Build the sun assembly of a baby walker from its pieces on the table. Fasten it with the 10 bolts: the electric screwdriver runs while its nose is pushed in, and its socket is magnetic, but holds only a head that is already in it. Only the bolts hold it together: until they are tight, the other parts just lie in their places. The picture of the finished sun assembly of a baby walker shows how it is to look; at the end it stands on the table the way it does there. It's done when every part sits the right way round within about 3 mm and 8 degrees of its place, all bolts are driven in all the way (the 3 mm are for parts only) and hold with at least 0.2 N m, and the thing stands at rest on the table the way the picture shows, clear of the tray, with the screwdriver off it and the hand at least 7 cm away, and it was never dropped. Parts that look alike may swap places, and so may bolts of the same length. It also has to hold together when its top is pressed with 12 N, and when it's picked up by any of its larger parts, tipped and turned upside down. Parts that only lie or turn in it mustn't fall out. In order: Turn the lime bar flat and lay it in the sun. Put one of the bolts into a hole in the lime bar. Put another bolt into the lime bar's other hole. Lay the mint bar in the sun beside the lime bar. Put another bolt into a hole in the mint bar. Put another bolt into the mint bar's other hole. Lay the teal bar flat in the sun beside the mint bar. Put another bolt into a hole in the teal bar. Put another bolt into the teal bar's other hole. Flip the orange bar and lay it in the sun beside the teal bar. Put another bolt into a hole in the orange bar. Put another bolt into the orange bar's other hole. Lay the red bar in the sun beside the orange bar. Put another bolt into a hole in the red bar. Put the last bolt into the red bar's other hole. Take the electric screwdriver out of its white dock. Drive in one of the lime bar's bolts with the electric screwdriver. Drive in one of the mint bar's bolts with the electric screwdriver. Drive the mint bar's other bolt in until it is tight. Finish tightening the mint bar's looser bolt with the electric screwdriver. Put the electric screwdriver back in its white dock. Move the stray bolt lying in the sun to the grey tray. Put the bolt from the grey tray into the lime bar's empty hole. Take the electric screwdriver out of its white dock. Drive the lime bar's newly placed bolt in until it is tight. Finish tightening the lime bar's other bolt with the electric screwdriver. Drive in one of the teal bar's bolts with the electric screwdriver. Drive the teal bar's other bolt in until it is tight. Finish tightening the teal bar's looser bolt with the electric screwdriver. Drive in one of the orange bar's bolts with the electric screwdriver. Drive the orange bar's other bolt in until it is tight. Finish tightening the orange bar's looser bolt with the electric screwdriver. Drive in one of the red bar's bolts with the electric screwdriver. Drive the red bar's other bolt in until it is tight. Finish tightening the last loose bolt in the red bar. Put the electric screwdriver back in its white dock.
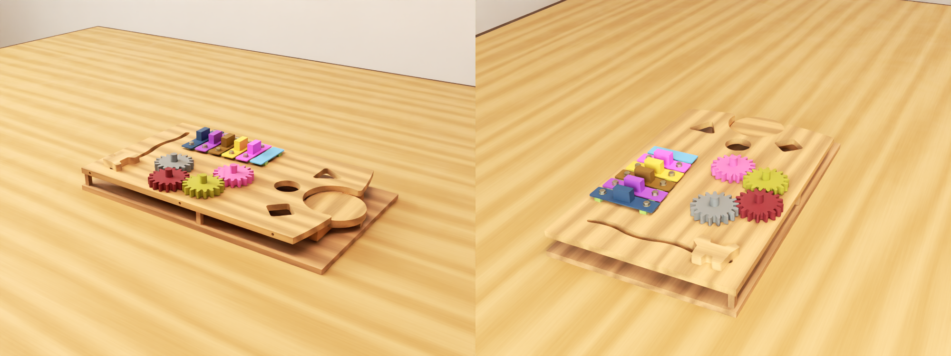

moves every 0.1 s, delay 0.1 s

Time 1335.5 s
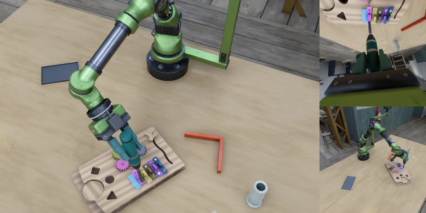C550 R479698375553572456567496574037e494630459

R508501495504506506500
R508501495504512506500
R508501496504515506500
R508501496503515506500
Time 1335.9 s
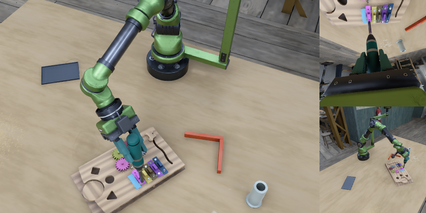C550 R482697373543578456574498568037e500628460

R505501497503515504500
R503501498502516502500
R501501499501516501500
R500501499500516500500
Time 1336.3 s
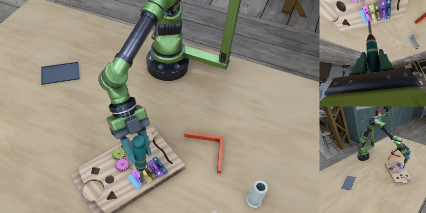C550 R485697372525583450589501545037e508625464

R499501500500516499500
R500501500500516500500
R500501500500516500500
R500501500500516499500
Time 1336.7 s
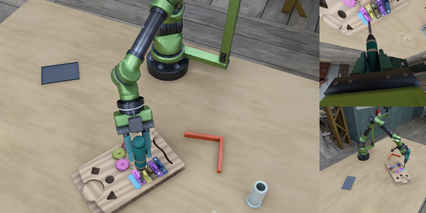C550 R484697372513583445597501525037e513623467

R500501500500516499500
R500501499501515500500
R500501499501515499500
R499502500500515499500
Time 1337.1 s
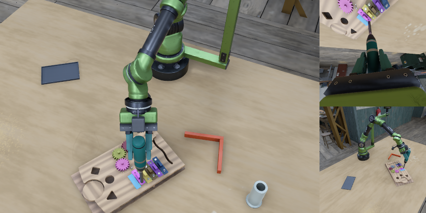C550 R484697371498583444600501498037e519623468

R500502500500510500500
R501502500
R501503500
hold
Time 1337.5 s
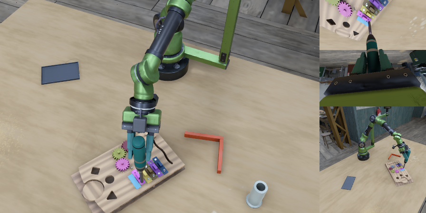C550 R483697372491583445599501486037e523624468

hold
hold
hold
hold
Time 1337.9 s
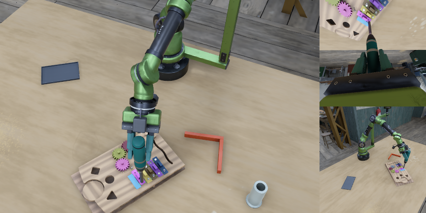C550 R483697372491583445599501486037e523624468

hold
hold
hold
hold
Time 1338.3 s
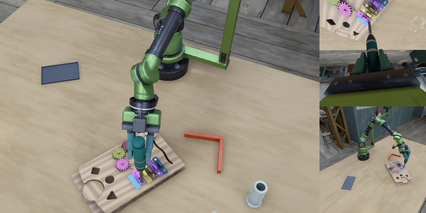C550 R483697372491583445599501486037e523624468

hold
hold
hold
hold
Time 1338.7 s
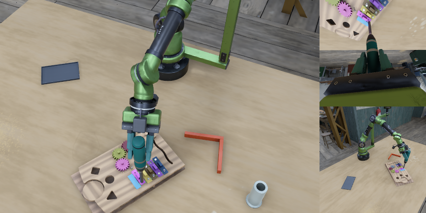C550 R483697372491583445599501486037e523624468

hold
hold
hold
hold
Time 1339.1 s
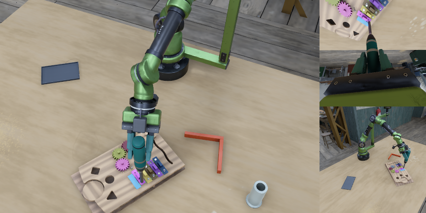C550 R483697372491583445599501486037e523624468

hold
hold
hold
hold
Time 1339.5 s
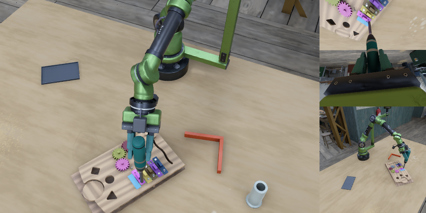C550 R483697372491583445599501486037e523624468

hold
hold
hold
hold
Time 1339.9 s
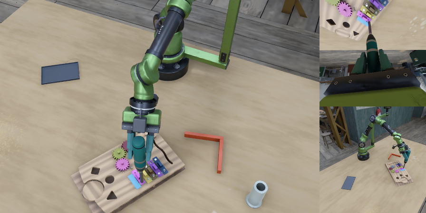C550 R483697372491583445599501486037e523624468

hold
hold
hold
hold
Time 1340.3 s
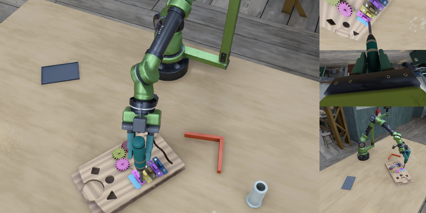C550 R483697372491583445599501486037e523624468

hold
hold
hold
hold
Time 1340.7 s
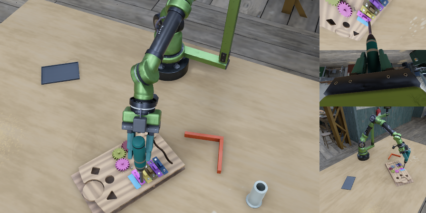C550 R483697372491583445599501486037e523624468

hold
hold
hold
hold
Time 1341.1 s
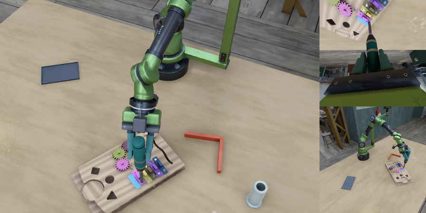C550 R483697372491583445599501486037e523624468

hold
hold
hold
hold
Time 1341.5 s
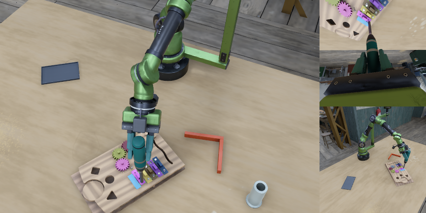C550 R483697372491583445599501486037e523624468

hold
hold
hold
R501501500
R501495500
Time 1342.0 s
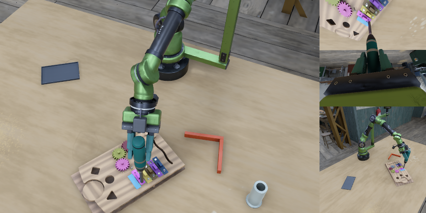C550 R483697372491583445599501486037e523624468

R500491502
R496489504
R495491507
R496494507
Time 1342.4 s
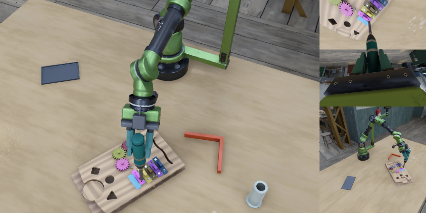C550 R483695373492583445599501486037e523623470

R497496504
R498498502
hold
hold
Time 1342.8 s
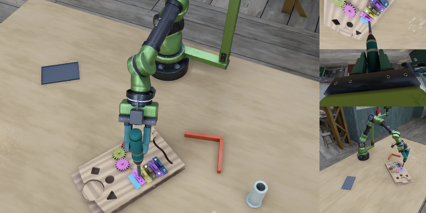C550 R482693375492583445599501486037e522622472

hold
hold
hold
hold
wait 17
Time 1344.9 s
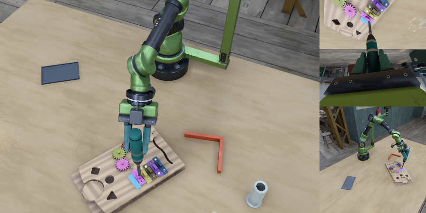C550 R482693375492583445599501486037e522622472

hold
hold
hold
hold
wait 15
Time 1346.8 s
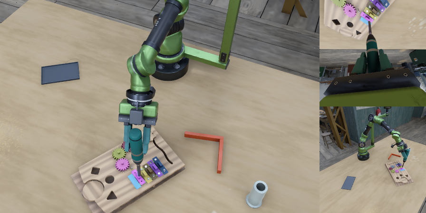C550 R482693375492583445599501486037e522622472

hold
hold
hold
hold
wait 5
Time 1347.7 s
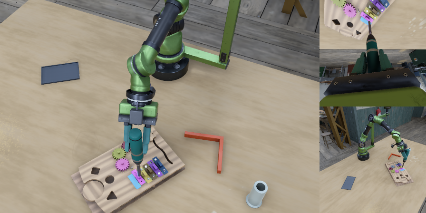C550 R482693375492583445599501486037e522622472

hold
hold
hold
hold
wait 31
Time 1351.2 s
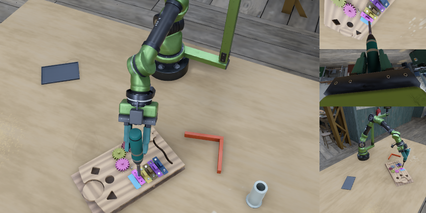C550 R482693375492583445599501486037e522622472

hold
hold
hold
hold
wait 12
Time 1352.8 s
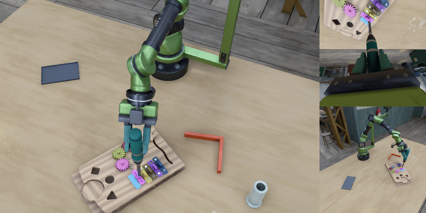C550 R482693375492583445599501486037e522622472

hold
hold
hold
hold
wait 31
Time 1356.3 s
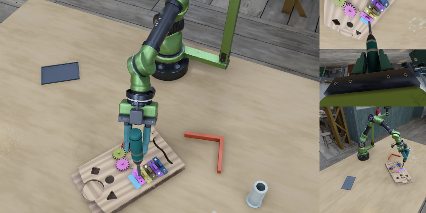C550 R482693375492583445599501486037e522622472

hold
hold
hold
hold
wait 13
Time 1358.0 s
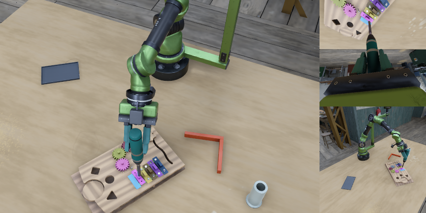C550 R482693375492583445599501486037e522622472

hold
hold
hold
hold
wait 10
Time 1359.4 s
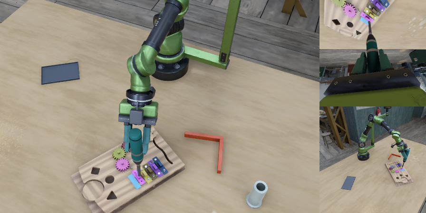C550 R482693375492583445599501486037e522622472

hold
hold
hold
hold
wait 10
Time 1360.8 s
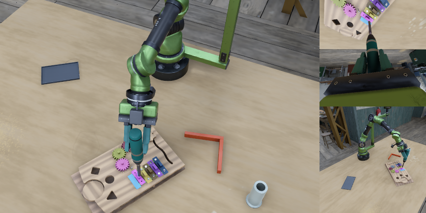C550 R482693375492583445599501486037e522622472

hold
hold
hold
hold
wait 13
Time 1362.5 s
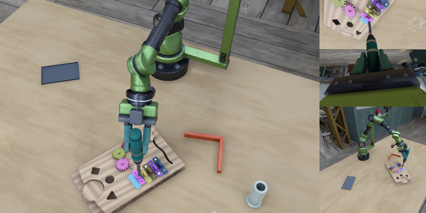C550 R482693375492583445599501486037e522622472

R499499502
R496500506
R494500510
R492501513
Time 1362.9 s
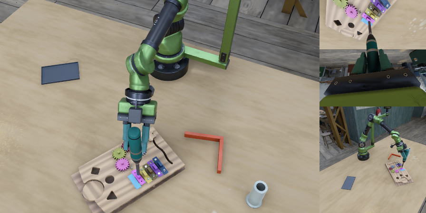C550 R480694377492583445599501486037e522621473

R493503512
R496505506
R499506501
R500505500
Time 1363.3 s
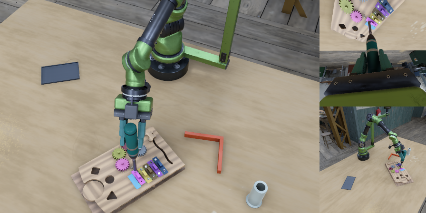C550 R478695380492583445599501486037e520620475

R500503500
R501500498
hold
R502499498
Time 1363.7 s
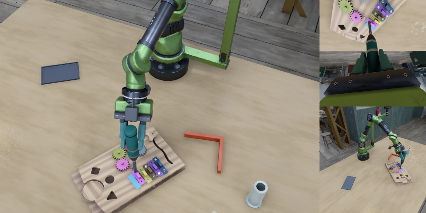C550 R478697380492583445599501486037e520620474

hold
R502498498
hold
R501499498
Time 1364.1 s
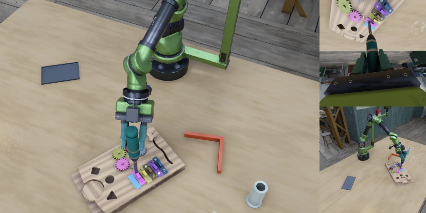C550 R479697379492583445599501486037e520621474

R501499498
R501499499
R501500500
R501500500
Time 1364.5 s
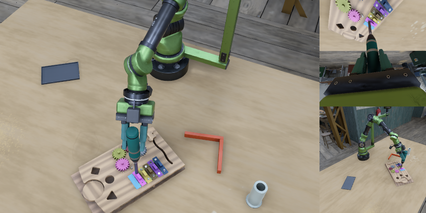C550 R479697378492583445599501486037e521621473

hold
hold
hold
hold
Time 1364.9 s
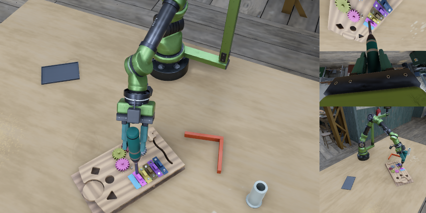C550 R480697378492583445599501486037e521621473

hold
hold
hold
hold
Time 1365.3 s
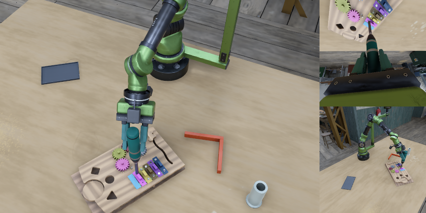C550 R480697378492583445599501486037e521621473

hold
hold
hold
hold
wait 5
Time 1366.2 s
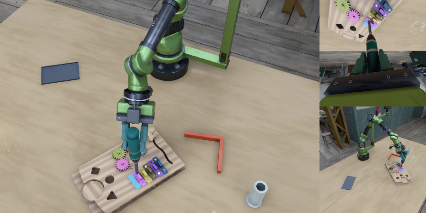C550 R480697378492583445599501486037e521621473

hold
hold
hold
hold
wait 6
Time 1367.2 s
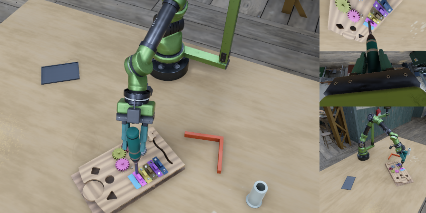C550 R480697378492583445599501486037e521621473

hold
hold
hold
hold
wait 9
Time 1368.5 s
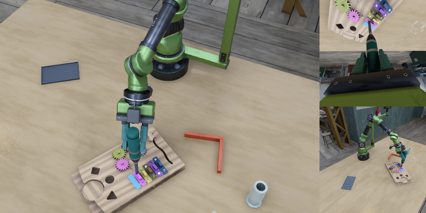C550 R480697378492583445599501486037e521621473

hold
hold
hold
hold
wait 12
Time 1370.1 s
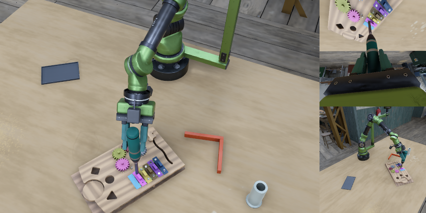C550 R480697378492583445599501486037e521621473

hold
hold
hold
hold
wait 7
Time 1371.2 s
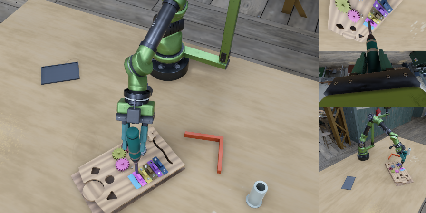C550 R480697378492583445599501486037e521621473

hold
hold
hold
hold
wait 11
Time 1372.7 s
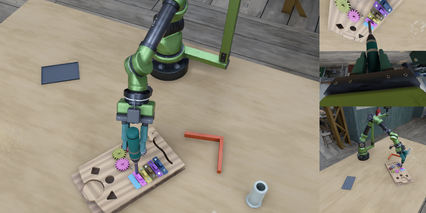C550 R480697378492583445599501486037e521621473

hold
hold
hold
hold
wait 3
